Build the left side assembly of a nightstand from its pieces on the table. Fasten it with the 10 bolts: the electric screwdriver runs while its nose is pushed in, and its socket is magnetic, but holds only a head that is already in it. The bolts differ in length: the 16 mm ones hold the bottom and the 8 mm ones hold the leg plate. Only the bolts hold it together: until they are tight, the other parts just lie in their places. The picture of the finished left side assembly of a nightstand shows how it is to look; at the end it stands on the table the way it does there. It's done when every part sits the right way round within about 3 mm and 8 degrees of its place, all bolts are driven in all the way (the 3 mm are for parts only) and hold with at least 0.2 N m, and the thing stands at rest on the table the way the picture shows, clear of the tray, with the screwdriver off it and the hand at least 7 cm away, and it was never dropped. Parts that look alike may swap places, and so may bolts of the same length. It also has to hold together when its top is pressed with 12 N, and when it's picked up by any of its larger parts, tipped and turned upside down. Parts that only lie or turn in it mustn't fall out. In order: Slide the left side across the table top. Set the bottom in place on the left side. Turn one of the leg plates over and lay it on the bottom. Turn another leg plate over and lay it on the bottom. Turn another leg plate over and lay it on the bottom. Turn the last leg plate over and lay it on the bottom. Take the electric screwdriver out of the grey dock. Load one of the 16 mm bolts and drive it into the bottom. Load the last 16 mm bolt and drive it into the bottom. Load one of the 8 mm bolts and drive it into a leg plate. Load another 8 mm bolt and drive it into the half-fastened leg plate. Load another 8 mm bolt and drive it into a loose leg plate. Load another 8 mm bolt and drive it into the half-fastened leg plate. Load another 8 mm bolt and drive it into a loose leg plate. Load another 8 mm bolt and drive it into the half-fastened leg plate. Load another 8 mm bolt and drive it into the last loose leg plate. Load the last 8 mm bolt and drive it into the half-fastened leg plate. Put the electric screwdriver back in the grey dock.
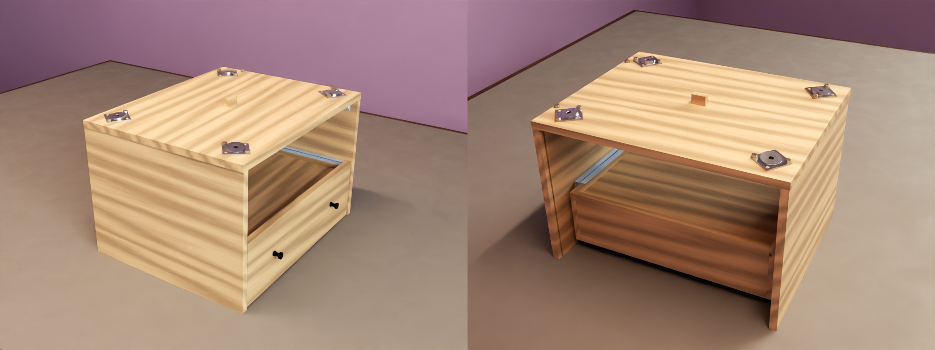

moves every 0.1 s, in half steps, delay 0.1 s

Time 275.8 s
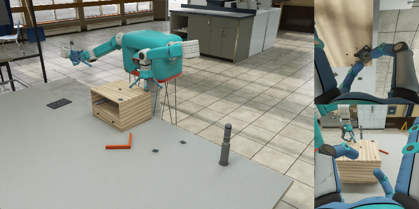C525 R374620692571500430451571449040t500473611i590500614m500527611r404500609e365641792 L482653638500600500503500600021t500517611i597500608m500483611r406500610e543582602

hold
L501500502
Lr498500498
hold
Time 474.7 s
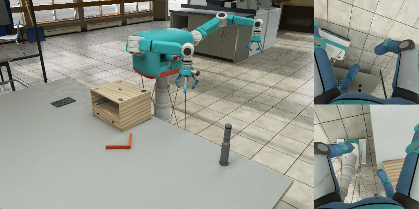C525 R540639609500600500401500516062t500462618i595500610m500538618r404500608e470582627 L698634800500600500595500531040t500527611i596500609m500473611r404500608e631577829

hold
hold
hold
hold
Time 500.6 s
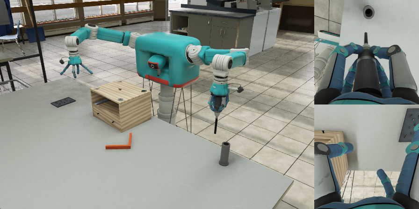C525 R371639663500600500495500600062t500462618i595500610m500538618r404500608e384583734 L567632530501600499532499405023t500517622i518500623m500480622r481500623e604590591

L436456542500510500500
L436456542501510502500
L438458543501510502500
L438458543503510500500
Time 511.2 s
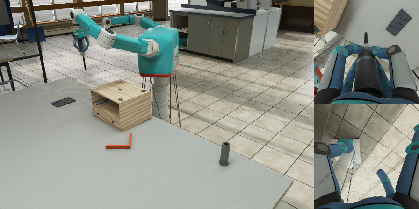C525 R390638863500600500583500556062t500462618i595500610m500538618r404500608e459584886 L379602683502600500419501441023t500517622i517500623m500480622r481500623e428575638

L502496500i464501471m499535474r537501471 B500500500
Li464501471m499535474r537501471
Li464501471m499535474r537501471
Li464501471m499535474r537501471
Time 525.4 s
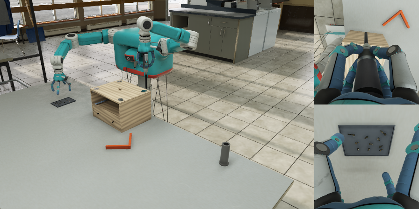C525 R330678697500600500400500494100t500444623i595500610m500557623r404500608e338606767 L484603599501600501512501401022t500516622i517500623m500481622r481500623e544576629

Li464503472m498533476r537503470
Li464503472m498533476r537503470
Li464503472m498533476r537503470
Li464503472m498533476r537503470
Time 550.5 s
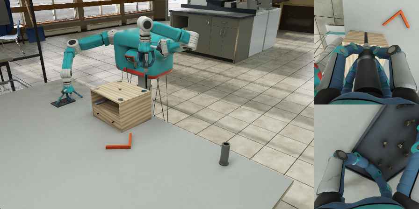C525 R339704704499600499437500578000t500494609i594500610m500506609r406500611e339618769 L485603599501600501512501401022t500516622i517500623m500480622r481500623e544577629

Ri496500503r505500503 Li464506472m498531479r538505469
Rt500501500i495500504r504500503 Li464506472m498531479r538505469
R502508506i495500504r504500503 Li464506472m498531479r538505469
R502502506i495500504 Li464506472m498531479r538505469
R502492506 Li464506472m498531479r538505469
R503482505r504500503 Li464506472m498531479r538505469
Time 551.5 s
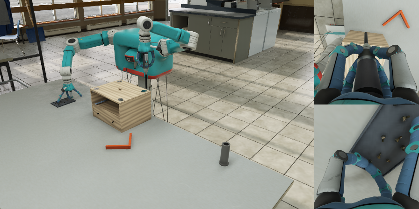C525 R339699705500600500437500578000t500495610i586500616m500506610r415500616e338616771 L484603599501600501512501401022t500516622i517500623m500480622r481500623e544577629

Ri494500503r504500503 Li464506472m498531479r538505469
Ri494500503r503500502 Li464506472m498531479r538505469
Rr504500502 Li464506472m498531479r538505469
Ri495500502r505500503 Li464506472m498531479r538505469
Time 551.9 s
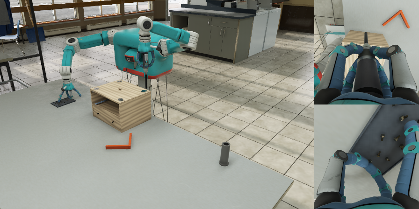C525 R339699705500600500437500578000t500494610i580500620m500505610r419500619e338615771 L484603599501600501512501401022t500516622i517500623m500480622r481500623e544577629

Rr504500502 Li464506472m498531479r538505469
Li464506472m497531479r538505469
Li464506472m497531479r538505469
Li464506472m497531479r538505469
Li464506472m497531479r538505469
Li464506472m497531479r538505469
Li464506472m497531479r538505469
Li464506472m497531479r538505469
Li464506472m497531479r538505469
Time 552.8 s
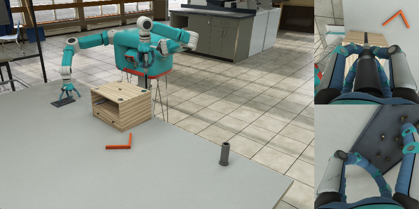C525 R339699705500600500437500578000t500494610i575500621m500505610r425500622e338615771 L484603599501600501512501401022t500516622i517500623m500480622r481500623e544577629

Li464506472m497531479r538505469
Li464506472m497531479r538505469
Li464506472m497531479r538505469
Li464506472m497531479r538505469
R501492502500506500500 L497494507i464506472m497531479r538505469
R501488502500518500500 L490490511500502500500i464506472m497531479r538505469
R501480502500538500500 L478486521501506502500i464506472m497531479r538505469e489484502
R503472501500558500500 L464482533501508502500i464506472m497531480r538505469
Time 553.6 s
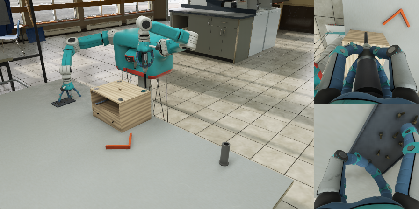C525 R339698705500600500445500584000t500494610i575500621m500505610r425500622e338615771 L483602600501600502510502401022t500516622i517500623m500480622r481500623e543576629

R506466501498578501500 L454480542499508503500i464506472m497531479r538505469
R506466501500592500500 L448484548501510502500i464506472m497531479r538505469e471482500
R506468501500598500500e498482504 L446486549502512503500i464506472m497531479r538505469
R507468500500600500500 L443490552502512503500i464506472m497531479r538505469
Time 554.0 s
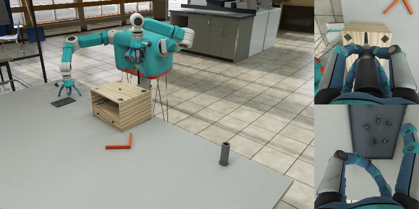C525 R340691705500600500503500600000t500494610i575500621m500505610r425500622e337612772 L472600609500600502503502400022t500516622i517500623m500480622r481500623e538573629

R510468501500600500500 L445494551501510504500i464506472m497531479r538505469
R512472500500602500500 L446496549499510503500i464506472m497531479r538505469
R512470500500602500500 L445494551501512502500i464506472m497531480r538505469
R514472500500602500500 L444496553501512502500i464506472m497531480r538505469
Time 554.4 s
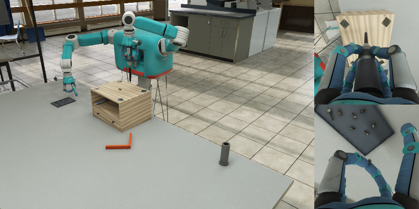C525 R342685704500600500571500571000t500494610i575500621m500505610r425500622e337609773 L460599620498600503495503400022t500516622i517500623m500480622r481500623e530570628

R517472496500602500500 L443498552501510504500i464506472m497531480r538505469
R519472497500602500500e499486496 L445500551501510504500i464506472m497531479r538505469
R521476496500602500500 L446500549502512503500i464506472m497531479r538505469e453492505
R521478496500602500500 L446500549501512502500i464506472m497531480r538505469
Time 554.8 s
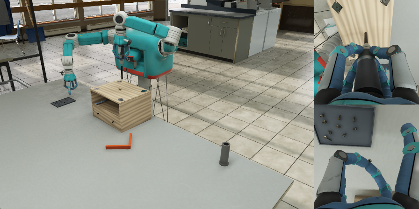C525 R346680704500600500600500502000t500494610i575500621m500505610r425500622e337607773 L447600631496600504486503401022t500516622i517500623m500480622r481500623e520570627

R526476492500598500500 L444500549499510503500i464506472m497531480r538505469
R532478494501596497500 L444504549501510504500i464506472m497531480r538505469
R535478491503584493500 L444506549501512504500i464506472m497531479r538505469
R535478491504568488500 L444504549499512503500i465506472m497531479r538505469
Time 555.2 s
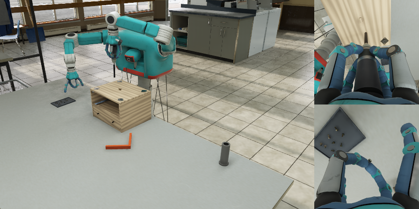C525 R352676702501600500576499435000t500494610i575500621m500505610r425500622e337606771 L435602641494600505478504403022t500516622i517500623m500480622r481500623e508569628

R534480490506552480500 L445504551499510503500i464506472m497530480r538505469
R529486490507538471500 L445508551502510503500i464506472m497530480r538505469
R525490491508528468500 L445510551502512503500i465506472m497530479r538505469
R521492491510524467500 L445510551501512504500i465506472m497531479r538505469
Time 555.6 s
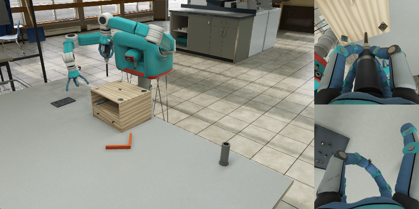C525 R358673700515599502550494414000t500494610i575500621m500505610r425500622e338607769 L423604650493600506471504404022t500516622i517500623m500480622r481500623e495569631

R519492492510524467500 L446512549499510503500i465506472m497530479r538505469
R517494493507524467500 L448516548499510503500i465506472m497530479r538505469
R518496495504522466500 L450518547501510504500i465506472m497530479r538505469
R518496495503520467500 L451520549501512504500i465506473m497530480r538505469
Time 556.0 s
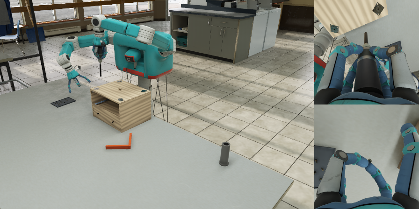C525 R363672698540592503531490405000t500494610i575500621m500505610r425500622e339611768 L411608661492599507463503407022t500516622i517500622m500480622r481500623e483570636

R520496494501520468500 L451526549499512503500i465506472m497530479r538505469
R517496493500520467500 L451528546499510503500i465506473m497530480r538505469
R516498495498522468500 L454534542501510504500i465506473m497530480r538505469
R516498495496522469500 L458540537501510504500i465506473m497530480r538505469
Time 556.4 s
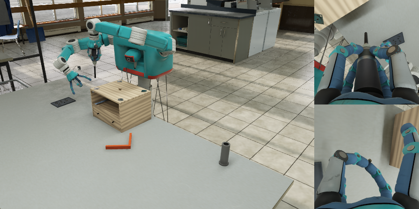C525 R367671696564577495511485402000t500494610i575500621m500505610r425500622e339617769 L399615672490599508454502411022t500516622i517500622m500480622r481500623e472573642

R518498495495522467500 L466544532499508503500i465506473m497530480r538506469
R518498495494522468500 L473544525499504503500i465506473m497530480r538506469
R518500495494522468500 L482536516i465506473m497530480r538506469
R517500493492522469500 L492522510500502500500i465506473m497530480r538506469
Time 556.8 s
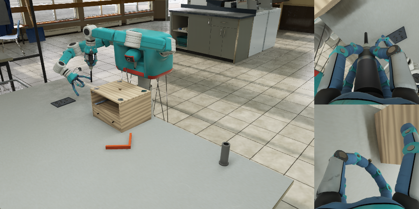C525 R371671694578560481490482402000t500494610i575500621m500505610r425500622e339624774 L391625678489599508450501413022t500516622i517500622m500480622r481500623e465578646

R517500493490524473500 L497510507500502500500i465506473m497530480r538506469
R516500495490526473500 Li465506473m497530480r538506469
R514498496489528476500 Li465506473m497530480r538506469
R515500497489530479500 Li465506473m497530480r538506469
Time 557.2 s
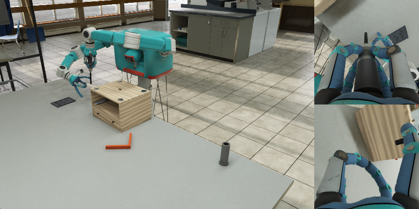C525 R375671692583540462468479408000t500494610i575500621m500505610r425500622e341632781 L390628679489599508449501414022t500516622i517500622m500480622r481500623e463580647

R517500496487528480500 Li465506473m497530480r538506469
R517500493487528480500 Li465506473m497530480r538506469
R523500487488524482500 Li465506473m497530480r538506469
R528502481489518483500 Li465506473m497530480r538506469
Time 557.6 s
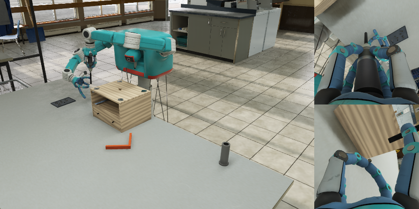C525 R378671690578524442446478419000t500494610i575500621m500505610r425500622e343640790 L390628679489599508449501414022t500516622i517500622m500480622r481500623e463580647

R533502478491510487500 Li465506473m497530480r538506469
R534500475492504491500 Li465506473m497530480r538506469
R529500479494502494500 Li465506473m497530480r538506469
R520500487 Li465506473m497530480r538506469
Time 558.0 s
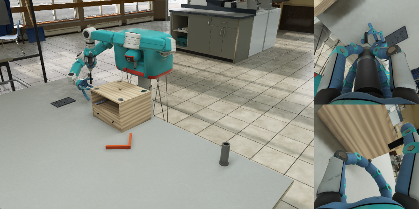C525 R384672685575514436439478424000t500494610i575500621m500505610r425500622e348647790 L390628679489599508449502414022t500516622i517500622m500480622r481500623e463580647

R511498495 Li465506473m497530480r538506469
Li465506473m497530480r538506469
Li465506473m497530480r538506469
Li465506473m497530480r538506469
Li465506473m497530480r538506469
Li465506473m497530480r538506469
Li465506473m497530480r538506469
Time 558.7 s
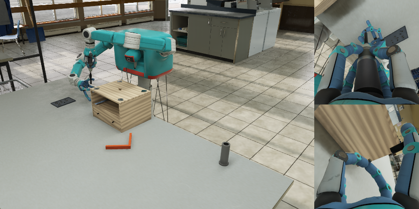C525 R386673683575512435438478424000t500494610i575500621m500505610r425500622e349649788 L390628679489599508449501414022t500516622i517500622m500480622r481500623e463580647

Li465506473m497530480r538506469
Li465506473m497530480r538506469
Li465506473m497530480r538506469
Li465506473m497530480r538506469
Li465506473m497530480r538506469
Li465506473m497530480r538506469
Li465506473m497530480r538506469
Li465506473m497530480r538506469
Li465506473m497530480r538506469
Li465506473m497530480r538506469
Li465506473m497530480r538506469
Li465506473m497530480r538506469
Li465506473m497530480r538506469
Li465506473m497530480r538506469
Li465506473m497530480r538506469
Li465506473m497530480r538506469
Li465506473m497530480r538506469
Li465506473m497530480r538506469
Li465506473m497530480r538506469
Li465506473m497530480r538506469
Li465506473m497530480r538506469
Li465506473m497530480r538506469
Li465506473m497530480r538506469
Li465506473m497530480r538506469
Li465506473m497530480r538506469
Li465506473m497530480r538506469
Li465506473m497530480r538506469
Li465506473m497530480r538506469
Li465506473m497530480r538506469
Li465506473m497530480r538506469
Li465506473m497530480r538506469
Li465506473m497530480r538506469
Li465506473m497530480r538506469
Li465506473m497530480r538506469
R501492502 Li465506473m497530480r538506469
R503484501 Li465506473m497530480r538506469
R504474499e487478499 Li465506473m497530480r538506469
R504466499 Li465506473m497530480r538506469
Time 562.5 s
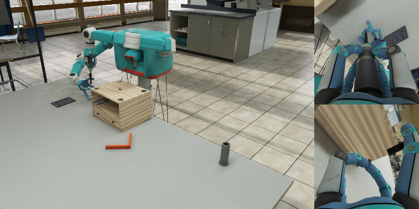C525 R387671683575512435438478424000t500494610i575500621m500505610r425500622e348648788 L390628679489599508449501414022t500516622i517500622m500480622r481500623e463580647

R502466499e482466498 Li465506473m497530480r538506469
R503476501 Lt499474482i465506473m497530480r538506469
R503486501 Li465506473m497530480r538506469
R503492501 Lt499474482i465506473m497530480r538506469
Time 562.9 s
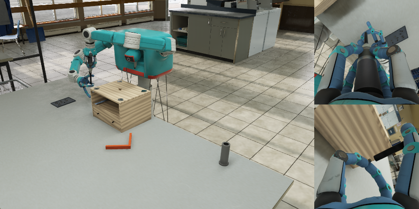C525 R387666682575512435438478424000t500494610i575500621m500505610r425500622e345642788 L390628679489599508449501414022t500516622i517500622m500480622r481500623e463580647

Lt499474482i465506473m497530480r538506469
Lt499474482i465506473m497530480r538506469
Lt499474482i465506473m497530480r538506469
Lt499474482i465506473m497530480r538506469
R501496502 Lt499474482i465506473m497530480r538506469
Lt499474482i465506473m497530480r538506469
Lt499474482i465506473m497530480r538506469
Lt499474482i465506473m497530480r538506469
Re494490499 Lt499474482i465506473m497530480r538506469
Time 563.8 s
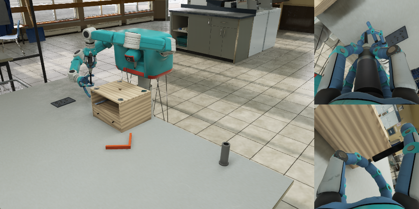C525 R387665682575512435438478424000t500494610i575500621m500505610r425500622e345642788 L390628679489599508449501414022t500516622i517500622m500480622r481500623e463580647

R501492502 Lt499474482i465506473m497530480r538506469
R503488501 Lt499474482i465506473m497530480r538506469
R501488502e493486497 Lt499474482i465506473m497530480r538506469
R500490500 Lt499474482i465506473m497530480r538506469
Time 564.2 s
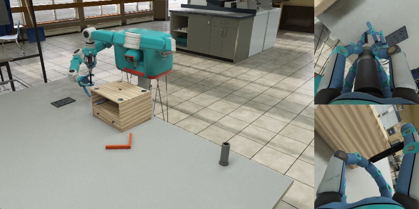C525 R387664682575512435438478424000t500494610i575500621m500505610r425500622e344640787 L390628679489599508449502414022t500516622i517500622m500480622r481500623e463580647

Lt499474482i465506473m497530480r538506470
R502492499 Lt499474482i465506472m497530480r538506469
R502492499 Lt499474482i465506473m497530480r538506469
R502492499 Lt499474482i465506472m497530480r538506469
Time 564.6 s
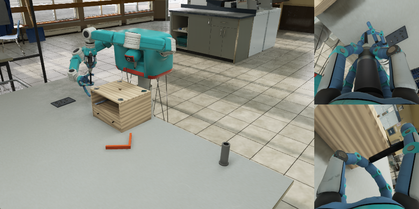C525 R387663682575512435438478424000t500494610i575500621m500505610r425500622e343639787 L390628679489599508449502414022t500516622i517500622m500480622r481500623e463580647

Li465506473m497530480r538506469
R501494502t500504498 Li465506473m497530480r538506469
L501496502500494500500i465506473m497530480r538506469
R501496502 L501496502502484499500i465506473m497530480r538506469
L502496503505462497500t499474482i465506472m497530480r538506469
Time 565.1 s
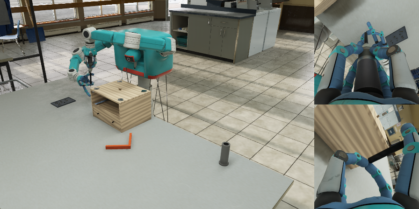C525 R387663682575512435438478424000t500494610i575500621m500505610r425500622e343638787 L390628679489599508451501413022t500516622i517500622m500480622r481500623e463580647

L504496502507440496500t499474482i465506472m497530480r538506469
L502496503507428493500t499475483i465506473m497530480r538506469
L502496503507422493500i465506473m497530480r538506469
L502496503507422493500t499474482i465506472m497530480r538506469
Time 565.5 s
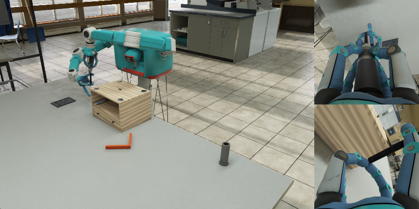C525 R387663682575512435438478424000t500495610i575500621m500506610r425500622e343638787 L390628679489599508489506401022t500516622i517500622m500480622r481500623e463578648

L502494503508422495500t499474482i465506473m497530480r538506469
L502494503508424495500t499474482i465506473m497530480r538506469
L502494503507428493500i465506473m497530480r538506469
L502494503506442494500i465506473m497530480r538506469
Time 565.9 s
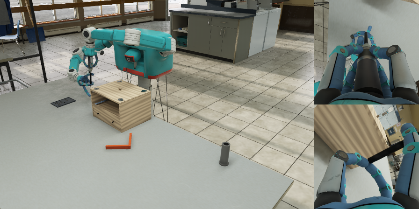C525 R387663682575512435438478424000t500495610i575500621m500506610r425500622e343638787 L391628679490599507545511412022t500516622i517500622m500480622r481500623e463576649

R501494502 L502494503505460497500t499474482i465506472m497530480r538506469
L501494502503478498500t499474482i465506472m497530480r538506469
Li465506473m497530480r538506470
Li465506473m497530480r538506470
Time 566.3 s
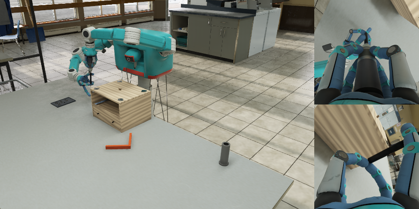C525 R387663682575512435438478424000t500495610i575500621m500506610r425500622e343638787 L391628679491599508572512431022t500516622i517500622m500480622r481500623e463574650

Lt499474482i465507472m497530479r538506469
Lt499474482i465507472m497530479r538506469
Lt499474482i465507472m497530479r538506469
Li465507473m497530480r538506470
Li465507473m497530480r538506470
Li465507473m497530480r538506470
Rt500502498i501500500m500496497r499500500 Lt499474482i465507472m497530479r538506469
Ri503500499r498500499 Lt499474482i465507473m497530480r538506469
